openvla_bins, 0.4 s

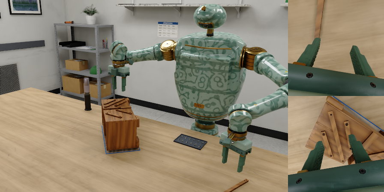R -135 -43 1334, -2 95 31, 84 18 -51, 50. L 349 270 972, -2 95 32, -57 -27 78, 61. Base. Camera 626, 2 -95 -32

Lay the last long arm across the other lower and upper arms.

128 128 128 128 128 128 117 155 157 122 128 128 128 56 128 128 128
